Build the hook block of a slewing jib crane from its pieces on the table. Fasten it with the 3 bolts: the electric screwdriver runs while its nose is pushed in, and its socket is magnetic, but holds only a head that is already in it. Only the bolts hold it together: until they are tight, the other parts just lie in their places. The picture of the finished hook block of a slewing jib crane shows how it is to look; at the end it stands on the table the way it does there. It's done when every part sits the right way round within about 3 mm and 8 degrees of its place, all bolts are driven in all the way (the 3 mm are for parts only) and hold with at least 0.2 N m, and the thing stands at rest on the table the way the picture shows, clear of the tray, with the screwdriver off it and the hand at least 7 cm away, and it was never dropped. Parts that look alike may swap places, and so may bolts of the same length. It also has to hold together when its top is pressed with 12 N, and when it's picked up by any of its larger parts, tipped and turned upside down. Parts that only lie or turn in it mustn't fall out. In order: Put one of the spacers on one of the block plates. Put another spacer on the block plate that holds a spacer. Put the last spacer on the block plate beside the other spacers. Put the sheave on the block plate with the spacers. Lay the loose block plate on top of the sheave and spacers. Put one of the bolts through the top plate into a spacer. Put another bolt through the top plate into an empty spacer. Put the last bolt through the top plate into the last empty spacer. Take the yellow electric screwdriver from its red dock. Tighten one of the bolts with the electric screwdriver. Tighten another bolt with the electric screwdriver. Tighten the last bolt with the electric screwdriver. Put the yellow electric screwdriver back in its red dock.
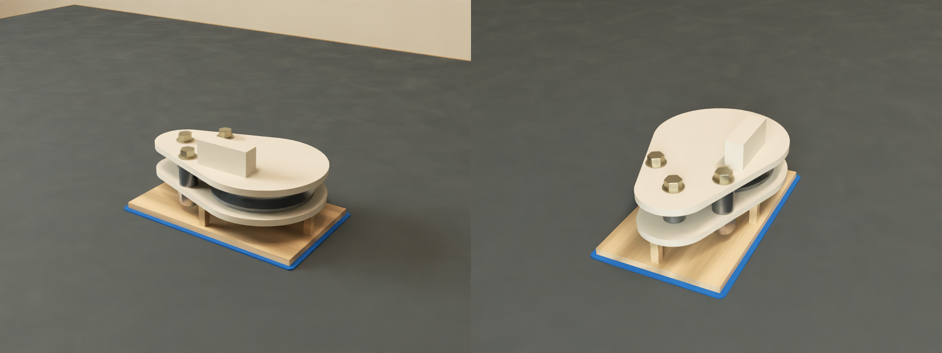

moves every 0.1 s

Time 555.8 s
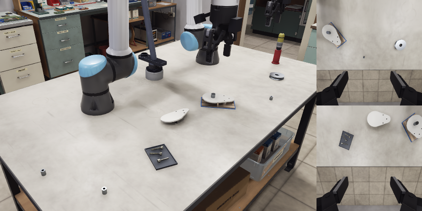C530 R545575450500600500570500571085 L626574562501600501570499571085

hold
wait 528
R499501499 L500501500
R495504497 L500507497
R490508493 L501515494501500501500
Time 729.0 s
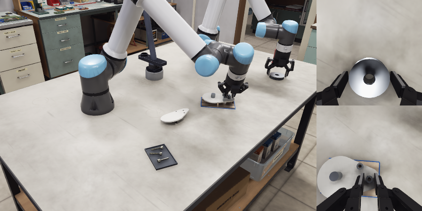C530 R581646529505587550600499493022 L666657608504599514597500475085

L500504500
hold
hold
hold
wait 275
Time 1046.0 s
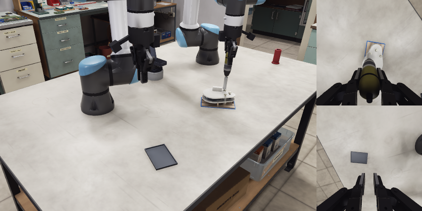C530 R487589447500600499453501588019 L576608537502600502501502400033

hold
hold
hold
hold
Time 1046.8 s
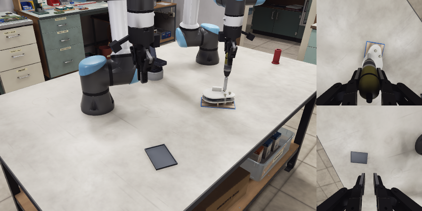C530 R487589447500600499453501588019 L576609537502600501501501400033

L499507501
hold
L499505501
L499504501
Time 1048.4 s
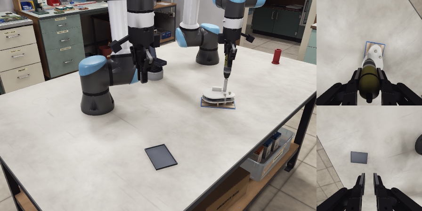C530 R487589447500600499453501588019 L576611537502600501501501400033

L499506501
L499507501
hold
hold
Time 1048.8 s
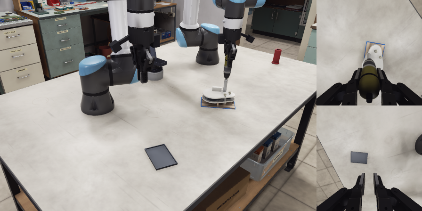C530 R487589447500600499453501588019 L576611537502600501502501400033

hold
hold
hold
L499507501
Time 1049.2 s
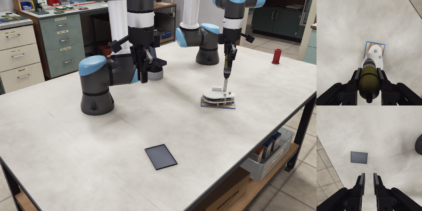C530 R487589447500600499453501588019 L576611537502600501501501400033

hold
hold
hold
hold
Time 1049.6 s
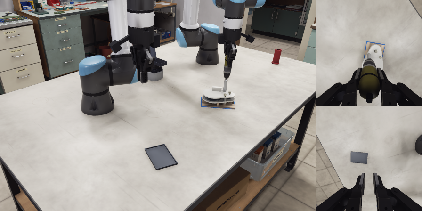C530 R487589447500600499453501588019 L576611537502600501501501400033

hold
hold
hold
hold
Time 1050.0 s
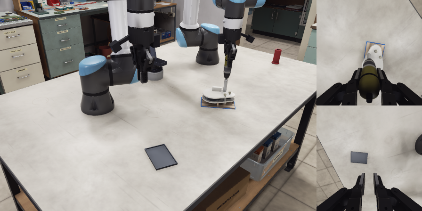C530 R487589447500600499453501588019 L576611537502600501501501400033

hold
hold
hold
hold
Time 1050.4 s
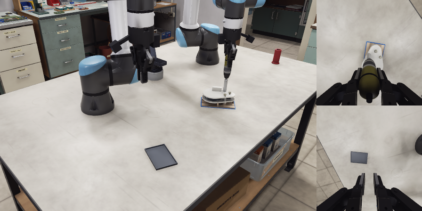C530 R487589447500600499453501588019 L576611537502600501501501400033

hold
hold
hold
hold
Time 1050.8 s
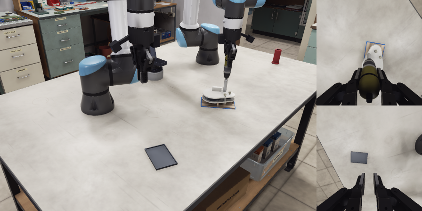C530 R487589447500600499453501588019 L576611537502600501501501400033

hold
hold
hold
hold
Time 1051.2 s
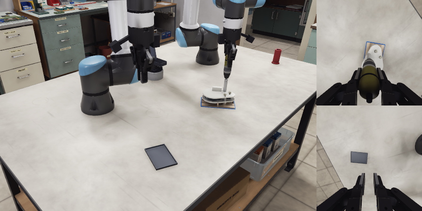C530 R487589447500600499453501588019 L576611537502600501501501400033

hold
hold
hold
hold
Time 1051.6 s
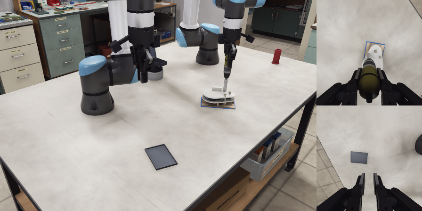C530 R487589447500600499453501588019 L576611537502600501501501400033

hold
hold
hold
hold
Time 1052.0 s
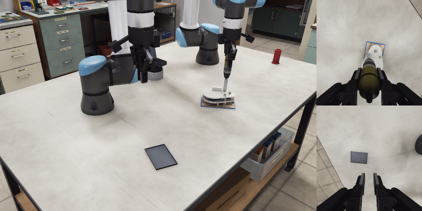C530 R487589447500600499453501588019 L576611537502600501501501400033

hold
hold
hold
hold
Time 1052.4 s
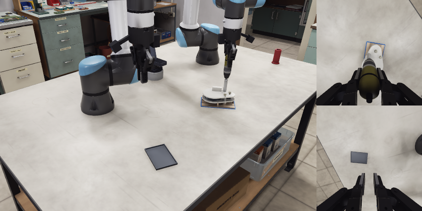C530 R487589447500600499453501588019 L576611537502600501501501400033

hold
hold
hold
hold
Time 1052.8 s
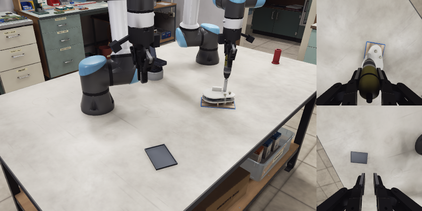C530 R487589447500600499453501588019 L576611537502600501501501400033

hold
hold
hold
hold
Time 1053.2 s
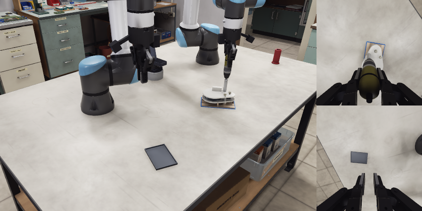C530 R487589447500600499453501588019 L576611537502600501501501400033

hold
hold
hold
hold
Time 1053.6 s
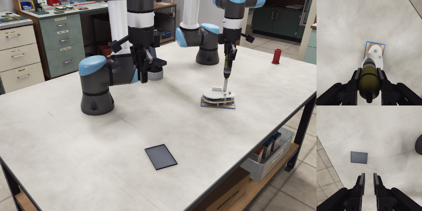C530 R487589447500600499453501588019 L576611537502600501501501400033

hold
hold
hold
hold
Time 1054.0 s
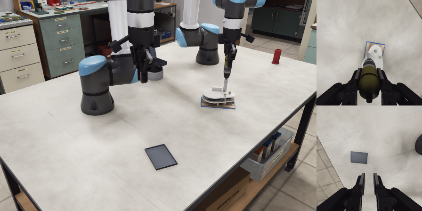C530 R487589447500600499453501588019 L576611537502600501501501400033

hold
hold
hold
hold
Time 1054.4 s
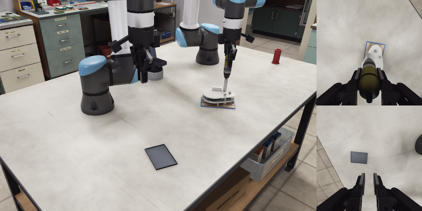C530 R487589447500600499453501588019 L576611537502600501501501400033

hold
L499503501
L500496501
L499488497
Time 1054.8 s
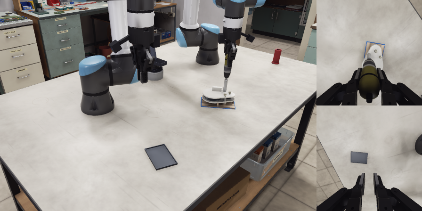C530 R487589447500600499453501588019 L576610537502600501501501400033

L498482490
L496481481499500500500
L496490477
L497498478
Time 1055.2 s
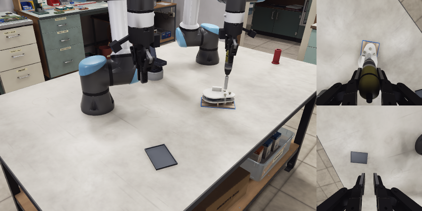C530 R487589447500600499453501588019 L575604530502600501501501400033

L498500483500501500500
L498500488
hold
hold
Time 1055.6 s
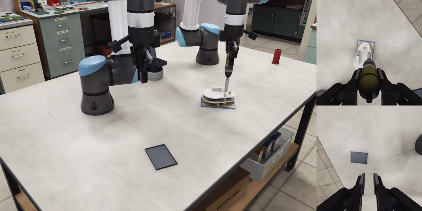C530 R487589447500600499453501588019 L574605524502600501500501400033

hold
hold
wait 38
L500500500
L501502501
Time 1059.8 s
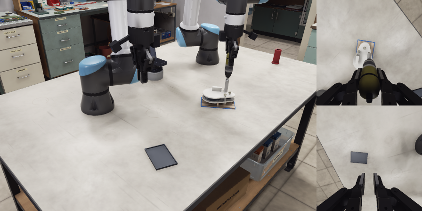C530 R487589447500600499453501588019 L574605524502600501500501400033

L501505501499500501500
L500506500
L500506500
L500506500
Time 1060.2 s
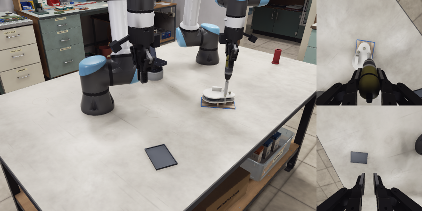C530 R487589447500600499453501588019 L575608525501600500500500400033

L500506500
L500507500
hold
L500505500
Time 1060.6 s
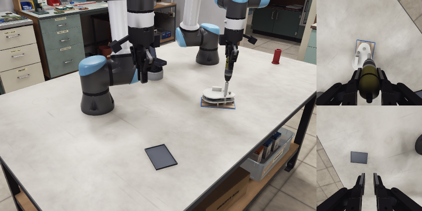C530 R487589447500600499453501588019 L575609525501600500500500400033

L500503500
L500505500
L500506500
hold
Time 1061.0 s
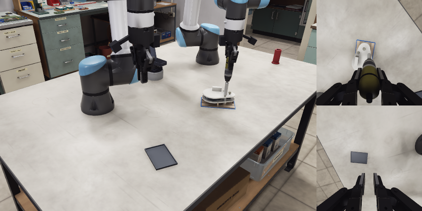C530 R487589447500600499453501588019 L575610525501600500500500400033

L500505500
hold
L500506501
hold
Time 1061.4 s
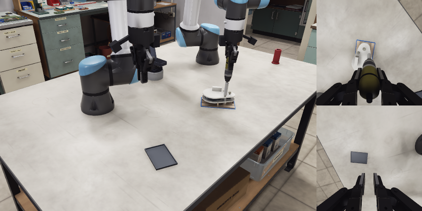C530 R487589447500600499453501588019 L575610525501600500500500400033

L500506500
hold
L500506500
hold
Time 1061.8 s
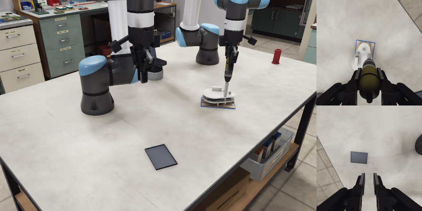C530 R487589447500600499453501588019 L575610525502600500500500400033

L500506500
hold
L500506500
L500507501
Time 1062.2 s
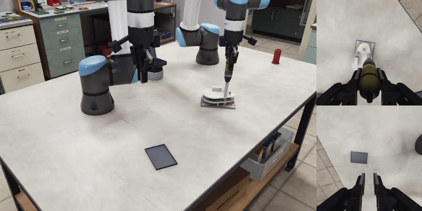C530 R487589447500600499453501588019 L575610524502600500500500400033

hold
hold
hold
hold
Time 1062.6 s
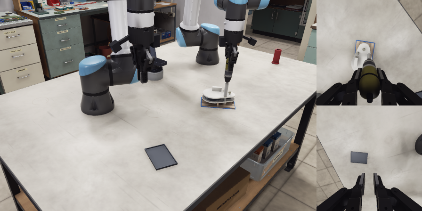C530 R487589447500600499453501588019 L575611525502600499500499400033

hold
L499506500
L499507500
hold
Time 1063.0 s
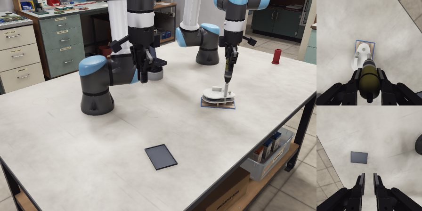C530 R487589447500600499453501588019 L575611524502600500500500400033

hold
hold
hold
L499506501
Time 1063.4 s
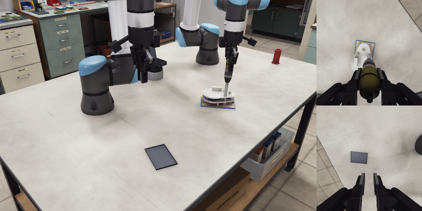C530 R487589447500600499453501588019 L575611524502600500500500400033

L499507501
hold
hold
hold
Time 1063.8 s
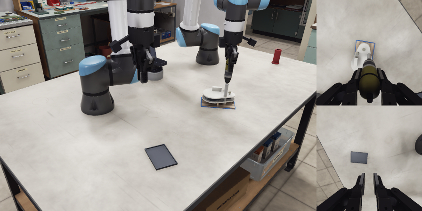C530 R487589447500600499453501588019 L575611525502600499501499400033

hold
L500507501
hold
hold
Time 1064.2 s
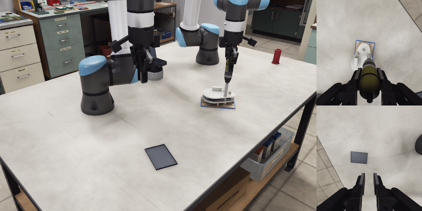C530 R487589447500600499453501588019 L575611525502600499500499400033

hold
hold
hold
hold
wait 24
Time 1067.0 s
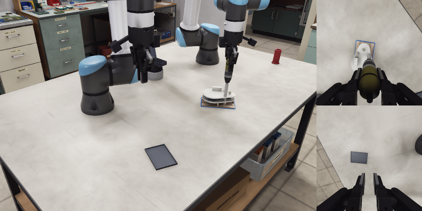C530 R487589447500600499453501588019 L575611525502600499500499400033

hold
hold
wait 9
L499506500
L499501500
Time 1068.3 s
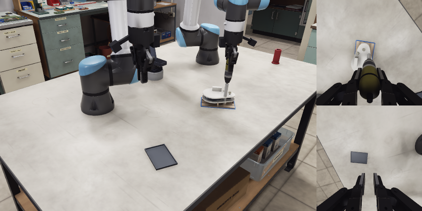C530 R487589447500600499453501588019 L575611524502600500500500400033

L500495501
L501487503500500500500
L504482505
L510484509501500499500
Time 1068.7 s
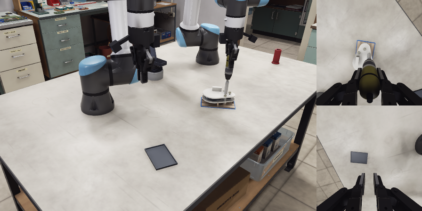C530 R487589447500600499453501588019 L575608525502600499500499400033

L513493510
L512497509500499499500
L508498507
hold
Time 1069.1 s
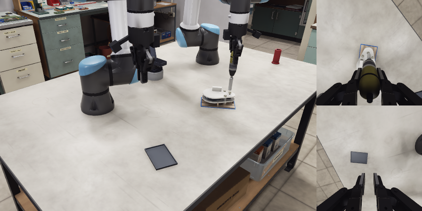C530 R487589447500600499453501588019 L580605529503600499501499400033

L501500501
hold
hold
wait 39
L500501500
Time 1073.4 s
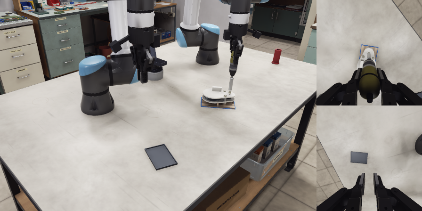C530 R487589447500600499453501588019 L580605530503600499501499400033

L499504501499500499500
L499506501
L499506501
L500506500
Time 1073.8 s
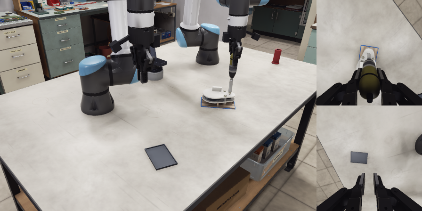C530 R487589447500600499453501588019 L580608530504600499501499400033

L500506500
L500507500
hold
L500505501
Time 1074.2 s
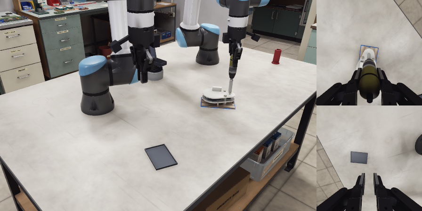C530 R487589447500600499453501588019 L580608530504600499501499400033

L500506500
hold
L500504500
L500505500
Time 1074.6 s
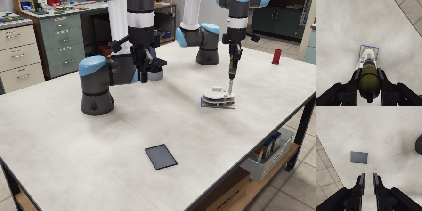C530 R487589447500600499453501588019 L580610530504600499501499400033

L500506500
hold
L500505500
L500506500
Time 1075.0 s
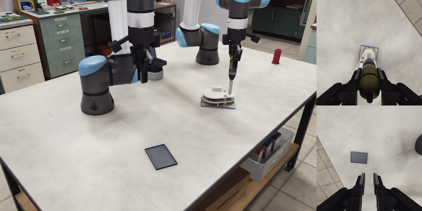C530 R487589447500600499453501588019 L580610530504600499501499400033

hold
L500506501
hold
L500507500
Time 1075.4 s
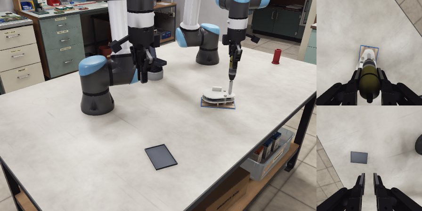C530 R487589447500600499453501588019 L580610530504600499501499400033

hold
hold
hold
L499507501
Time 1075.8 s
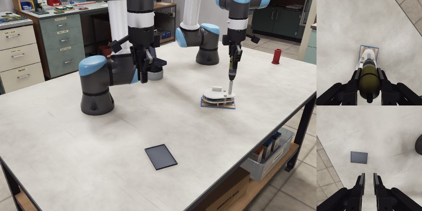C530 R487589447500600499453501588019 L580611530504600499501499400033

hold
hold
hold
L500507500
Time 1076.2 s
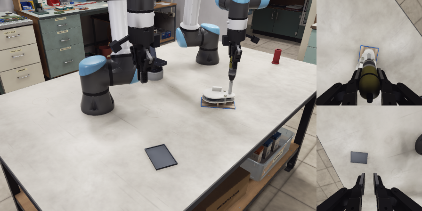C530 R487589447500600499453501588019 L580611530504600499501499400033

hold
hold
hold
L500507501
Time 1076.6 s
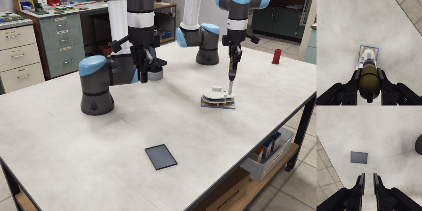C530 R487589447500600499453501588019 L580611530504600499501499400033

hold
hold
L499507500
hold
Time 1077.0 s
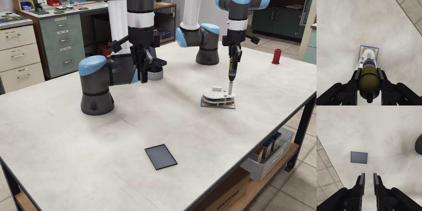C530 R487589447500600499453501588019 L580611530504600499501499400033

hold
L499507501
hold
hold
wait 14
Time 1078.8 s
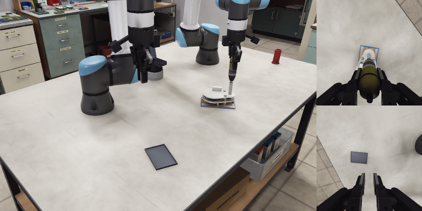C530 R487589447500600499453501588019 L580611530505600499501499400033

hold
hold
hold
hold
